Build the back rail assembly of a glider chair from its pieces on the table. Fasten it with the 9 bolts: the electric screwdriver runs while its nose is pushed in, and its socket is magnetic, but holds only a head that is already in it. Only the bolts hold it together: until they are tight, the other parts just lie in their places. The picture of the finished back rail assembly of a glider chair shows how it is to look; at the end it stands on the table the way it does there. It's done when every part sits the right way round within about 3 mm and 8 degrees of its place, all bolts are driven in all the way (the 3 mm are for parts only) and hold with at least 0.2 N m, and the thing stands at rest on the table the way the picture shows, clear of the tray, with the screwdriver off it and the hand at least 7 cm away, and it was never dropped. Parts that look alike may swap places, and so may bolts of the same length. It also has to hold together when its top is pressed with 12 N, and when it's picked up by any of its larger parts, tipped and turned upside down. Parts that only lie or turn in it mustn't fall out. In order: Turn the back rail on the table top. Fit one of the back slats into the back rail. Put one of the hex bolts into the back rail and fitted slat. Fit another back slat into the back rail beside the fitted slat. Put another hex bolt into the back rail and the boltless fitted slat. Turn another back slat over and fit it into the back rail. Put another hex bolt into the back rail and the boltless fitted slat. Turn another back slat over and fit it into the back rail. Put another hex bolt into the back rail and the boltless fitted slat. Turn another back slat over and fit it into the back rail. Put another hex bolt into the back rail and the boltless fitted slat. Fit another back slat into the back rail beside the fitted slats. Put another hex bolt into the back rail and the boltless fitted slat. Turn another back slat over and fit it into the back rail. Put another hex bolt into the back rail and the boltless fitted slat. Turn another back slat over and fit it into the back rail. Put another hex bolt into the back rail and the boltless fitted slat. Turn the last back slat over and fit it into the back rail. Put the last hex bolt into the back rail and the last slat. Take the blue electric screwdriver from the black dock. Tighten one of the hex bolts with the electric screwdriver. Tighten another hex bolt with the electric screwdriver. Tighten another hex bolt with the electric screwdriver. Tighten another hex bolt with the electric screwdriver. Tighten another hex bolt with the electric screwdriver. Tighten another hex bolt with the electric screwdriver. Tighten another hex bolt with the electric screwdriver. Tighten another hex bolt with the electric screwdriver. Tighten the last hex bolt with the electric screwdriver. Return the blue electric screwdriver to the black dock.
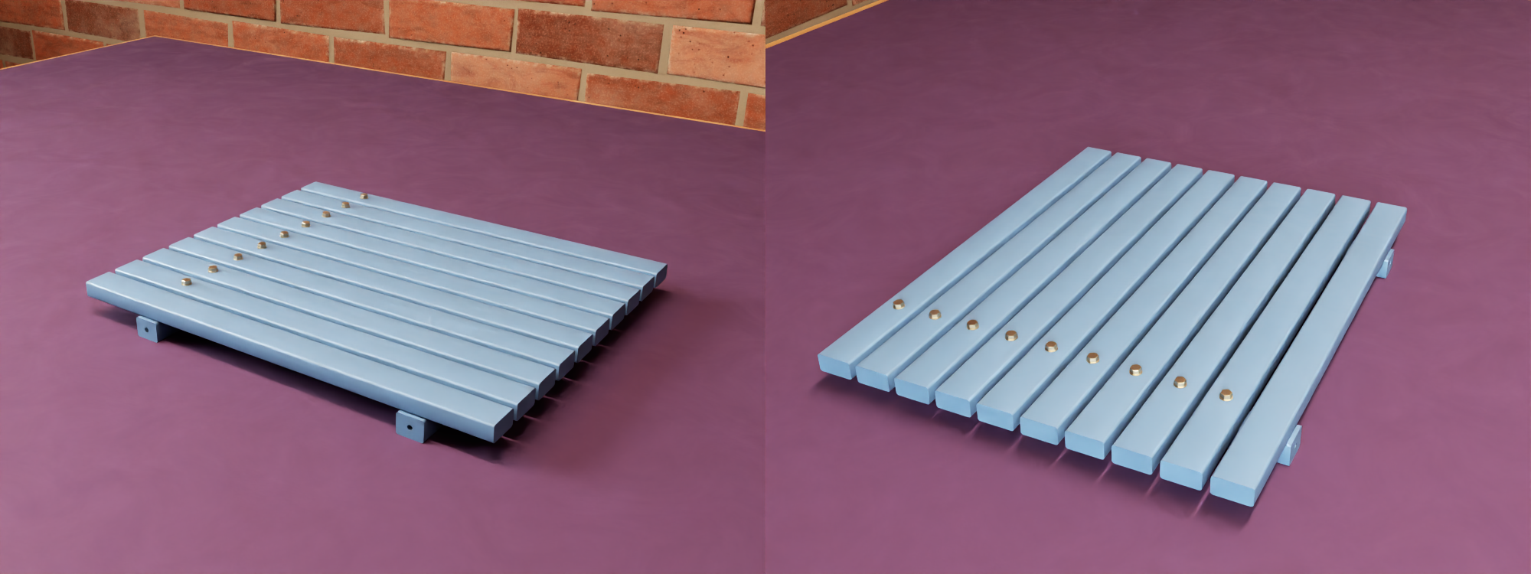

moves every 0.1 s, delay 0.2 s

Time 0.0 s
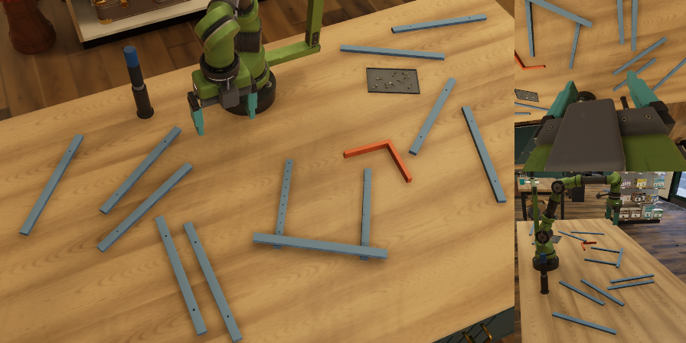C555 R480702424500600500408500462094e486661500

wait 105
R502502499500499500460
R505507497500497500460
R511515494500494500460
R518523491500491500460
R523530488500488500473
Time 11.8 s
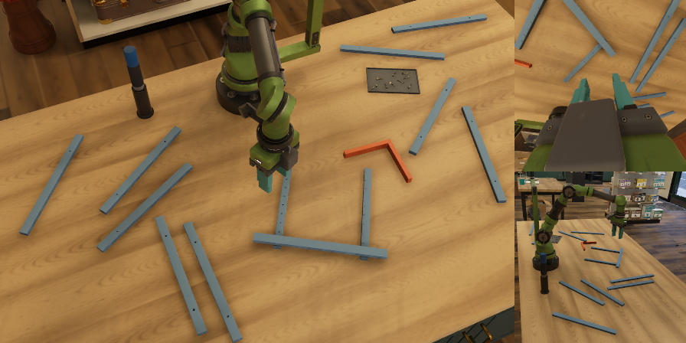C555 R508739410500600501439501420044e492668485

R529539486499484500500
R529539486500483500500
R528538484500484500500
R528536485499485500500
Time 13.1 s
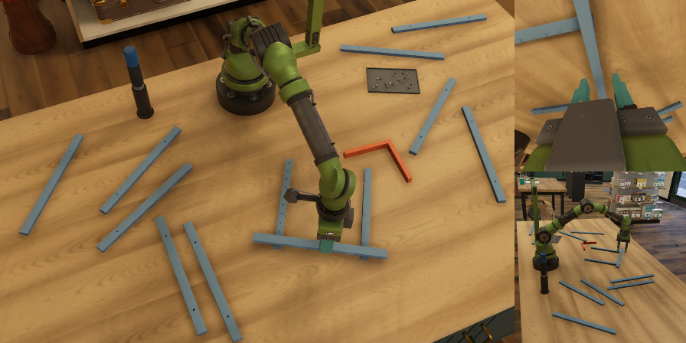C555 R534773397500600500485500401044e503688463

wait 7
R500502500
R501508502
R501515504
R501521504500501500500
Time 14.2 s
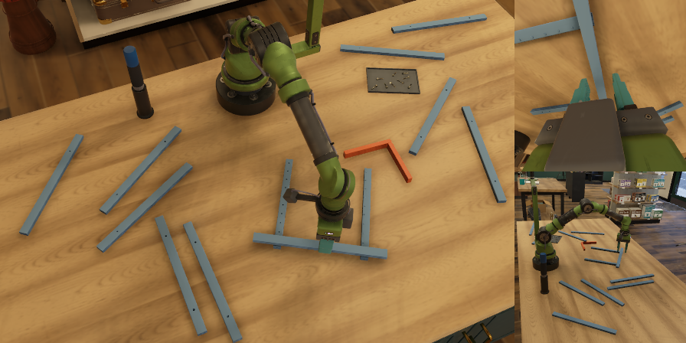C555 R534774397500600500485500401044e503689463

R500522504
R500517502
R500510500
hold
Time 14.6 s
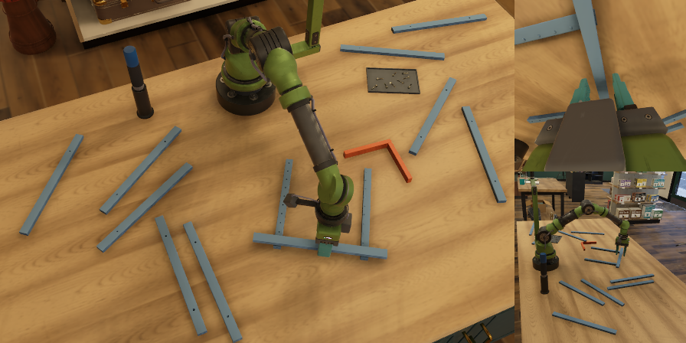C555 R534783399500600500484500401044e503691461

hold
R500500500500500500460
R500500500500500500460
R500500500500500500460
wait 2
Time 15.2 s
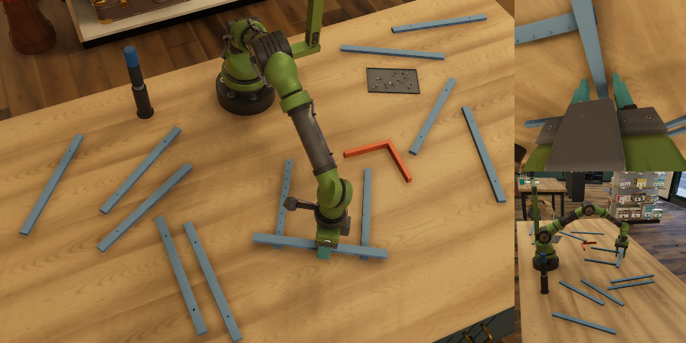C555 R534785399500600500484500401044e504691461

R500500500500500500467
hold
hold
hold
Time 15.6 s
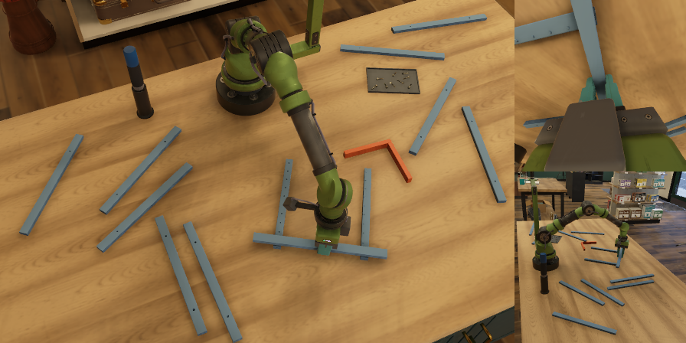C555 R534785399500600500484500401021e504691461

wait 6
R500499501
R500495500
R500489500
R498482500501501500500
R495477501501504500500
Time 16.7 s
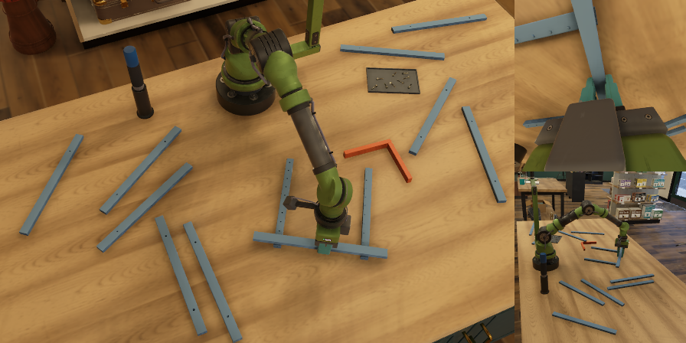C555 R534783399500600499484499401021e503690462

R491477501501508500500
R488480502501513500500
R483486502501517500500
R480491502500520501500
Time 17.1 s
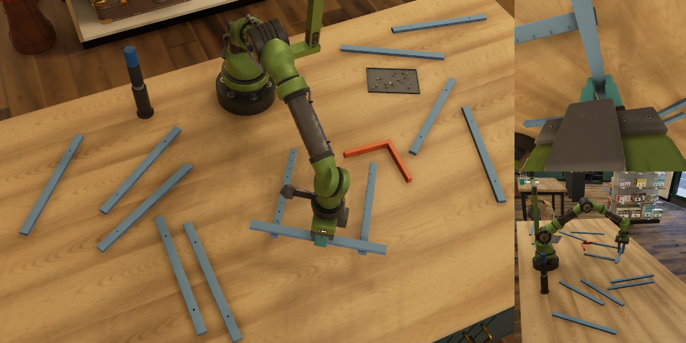C555 R531773400501600500472500404021e501685465

R478495503501522501500
R477498503501522500500
R477502503501522500500
R478505503501521500500
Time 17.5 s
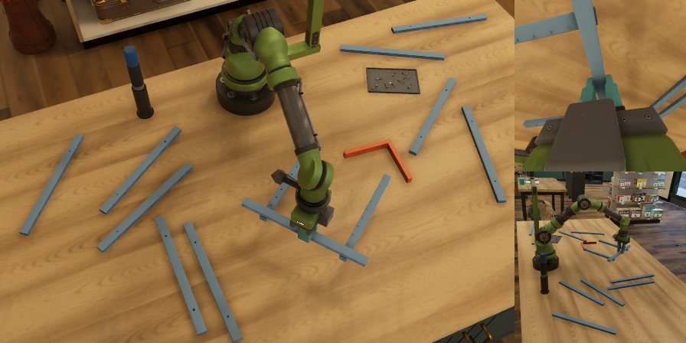C555 R521771401500600500442500419021e499681468

R481508503501519500500
R483513503501516500500
R488518502501511500500
R492519501501507500500
